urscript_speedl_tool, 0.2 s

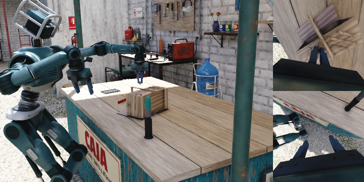R -266 325 1347, 14 94 31, 90 1 -43, 70. L 10 385 1813, 0 100 0, 100 0 3, 11. Base. Camera 599, -1 24 97, 100 3 0

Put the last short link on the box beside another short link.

speedl(in_tool([0.000, 0.000, 0.000, 0.00, 0.00, 0.00]), a=5) # right
rq_move(93) # right
speedl(in_tool([0.000, 0.000, 0.000, 0.00, 0.00, 0.00]), a=5) # left
rq_move(255) # left
set_base([0.083, -0.133, 0.00])
